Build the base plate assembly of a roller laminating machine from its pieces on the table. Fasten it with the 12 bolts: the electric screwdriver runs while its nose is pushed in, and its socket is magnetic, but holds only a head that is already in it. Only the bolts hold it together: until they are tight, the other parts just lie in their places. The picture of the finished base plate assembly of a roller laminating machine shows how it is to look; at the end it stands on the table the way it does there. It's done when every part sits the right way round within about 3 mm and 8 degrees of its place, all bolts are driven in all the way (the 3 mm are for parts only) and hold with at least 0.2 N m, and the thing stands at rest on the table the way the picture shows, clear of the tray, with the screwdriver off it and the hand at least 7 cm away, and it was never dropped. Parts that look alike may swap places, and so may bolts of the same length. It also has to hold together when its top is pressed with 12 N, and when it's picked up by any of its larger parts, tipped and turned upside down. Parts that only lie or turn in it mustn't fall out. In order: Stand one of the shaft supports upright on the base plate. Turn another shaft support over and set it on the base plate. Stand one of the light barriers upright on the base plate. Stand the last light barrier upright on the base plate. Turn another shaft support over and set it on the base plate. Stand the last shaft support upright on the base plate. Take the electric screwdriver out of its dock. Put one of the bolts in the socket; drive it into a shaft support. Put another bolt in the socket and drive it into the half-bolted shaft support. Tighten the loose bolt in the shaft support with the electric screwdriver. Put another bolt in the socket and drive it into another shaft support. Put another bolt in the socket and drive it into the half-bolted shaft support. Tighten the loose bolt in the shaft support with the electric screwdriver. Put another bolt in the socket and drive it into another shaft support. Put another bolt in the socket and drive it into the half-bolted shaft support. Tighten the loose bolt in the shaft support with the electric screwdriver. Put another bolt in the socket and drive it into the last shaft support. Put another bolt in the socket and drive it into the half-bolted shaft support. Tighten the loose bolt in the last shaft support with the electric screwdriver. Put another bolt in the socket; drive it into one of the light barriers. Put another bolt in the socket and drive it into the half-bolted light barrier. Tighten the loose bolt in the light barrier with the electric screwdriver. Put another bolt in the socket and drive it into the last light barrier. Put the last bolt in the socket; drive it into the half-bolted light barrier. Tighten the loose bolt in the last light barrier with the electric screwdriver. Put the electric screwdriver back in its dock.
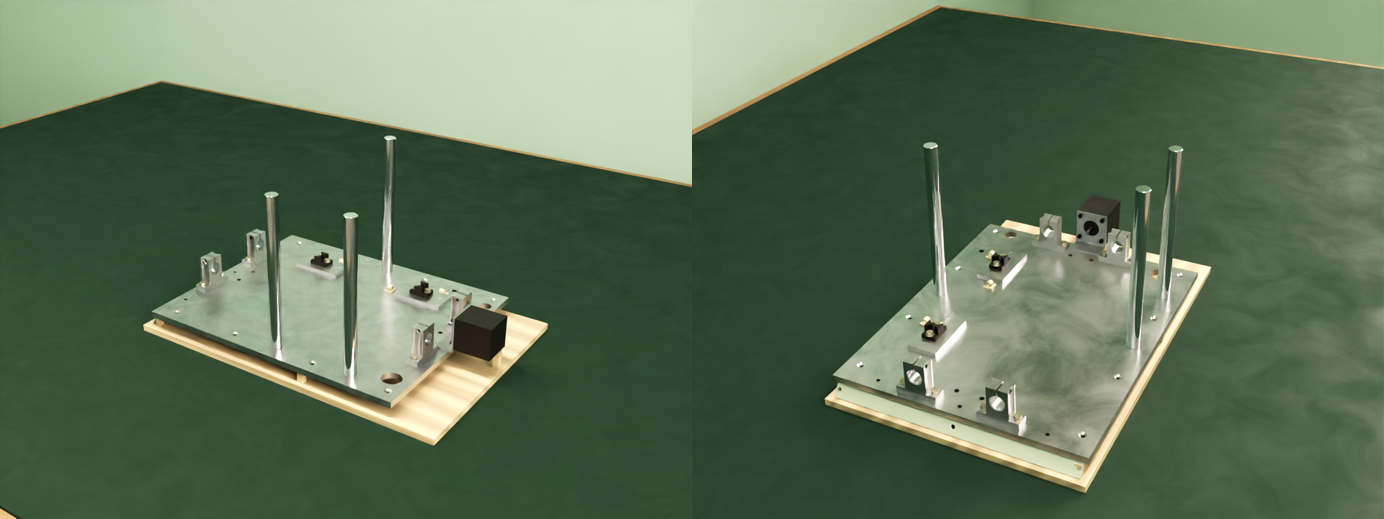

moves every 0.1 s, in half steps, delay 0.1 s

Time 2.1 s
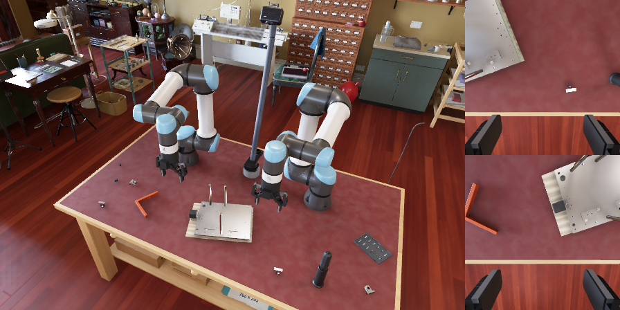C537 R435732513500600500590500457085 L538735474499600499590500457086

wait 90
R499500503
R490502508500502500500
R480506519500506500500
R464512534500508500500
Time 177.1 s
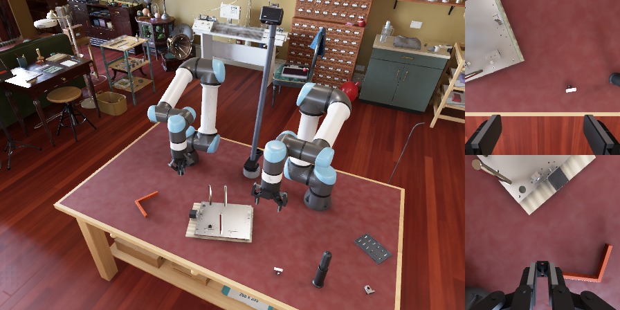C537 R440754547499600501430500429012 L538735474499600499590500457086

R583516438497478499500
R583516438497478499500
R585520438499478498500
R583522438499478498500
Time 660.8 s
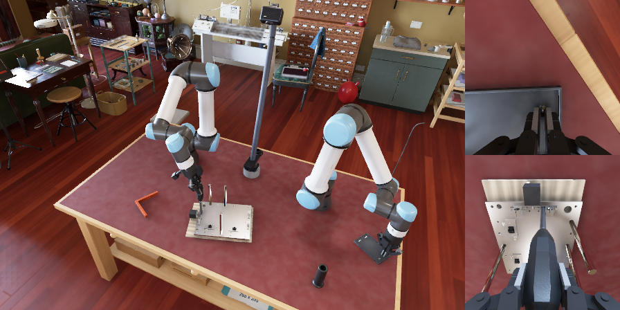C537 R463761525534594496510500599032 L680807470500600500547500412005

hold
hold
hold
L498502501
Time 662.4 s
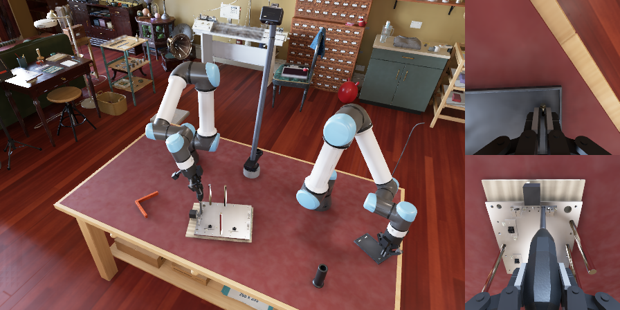C537 R463761525534594496510500599032 L680807470500600500547500412005

L500504500
L500506500
hold
hold
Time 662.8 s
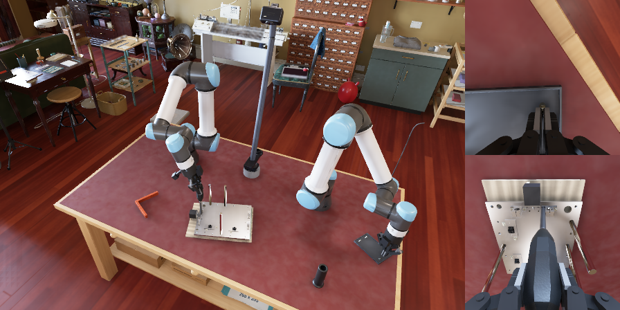C537 R463761525534594496510500599032 L680807470500600500547500412002

hold
L500498500
L500490500
L500486500
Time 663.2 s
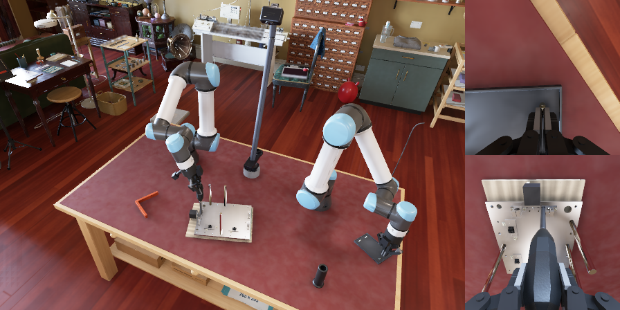C537 R463761525534594496510500599032 L680806470500600500547500412002

L500486500
L500488500
L502490499
L500492500
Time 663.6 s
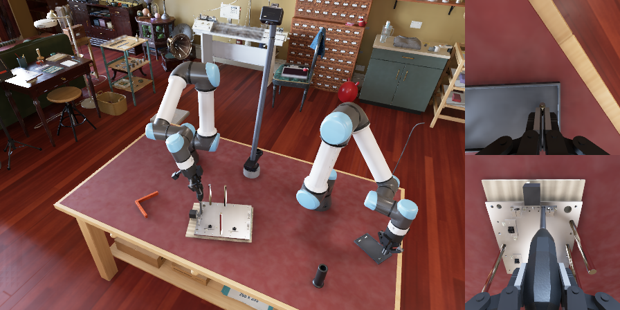C537 R463761525534594496510500599032 L680803470500600500547500412002

L500494500
L500496500
hold
hold
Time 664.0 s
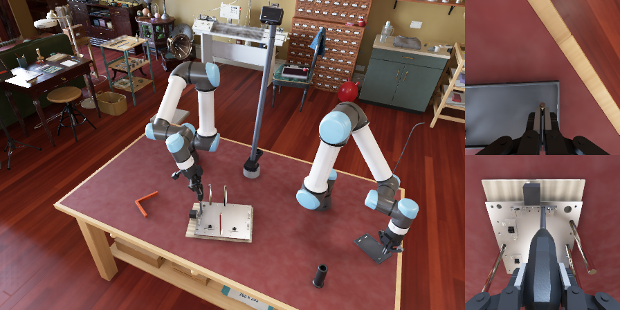C537 R463761525534594496510500599032 L680802470500600500547500412002

hold
hold
hold
R500508500
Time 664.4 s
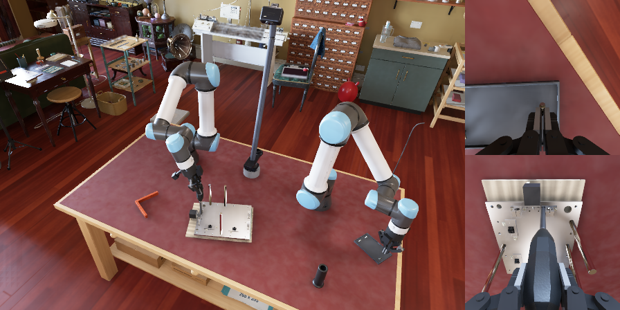C537 R463761525534594496510500599032 L680802470500600500547500412002

R500504500
R500494500
R501484502
R501476502
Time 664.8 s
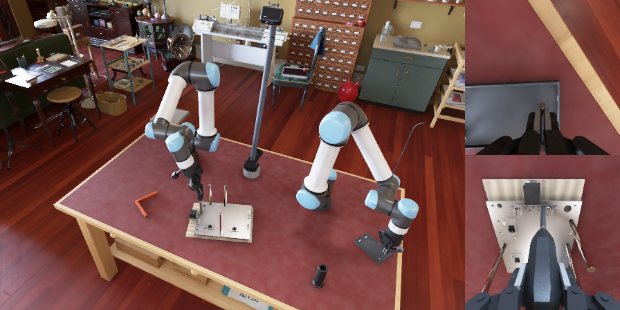C537 R463760525534594496510500599032 L680802470500600500547500412002

R500462500
R500462504
R501470513
R502480521
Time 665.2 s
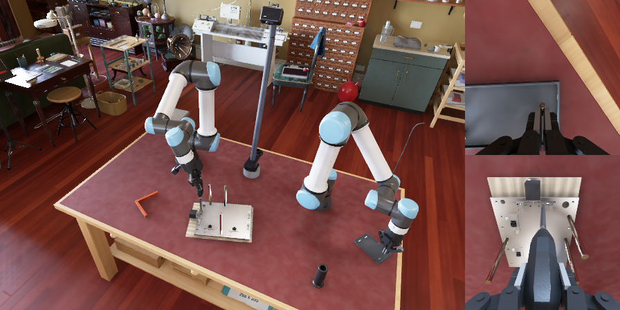C537 R463753526534594496510501599032 L680802470500600500547500412002

R504488526
R502502527
R501514523
R502522514
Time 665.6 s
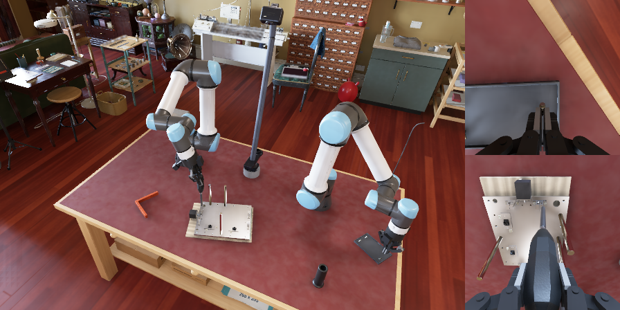C537 R464752532534594496510501599032 L680802470500600500547500412002

R501522508
R501520504
R500512500
R500506500
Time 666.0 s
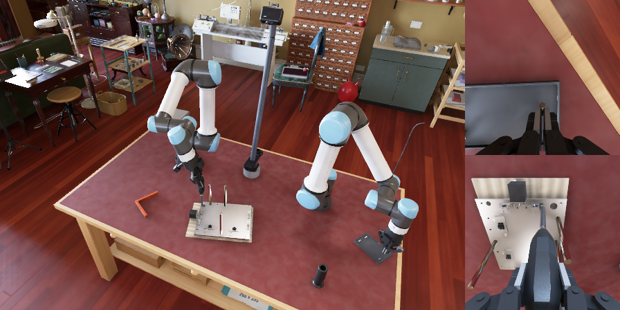C537 R464757533534594496510500599032 L680802470500600500547500412002

hold
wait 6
R499500498
R499500496
R499500496
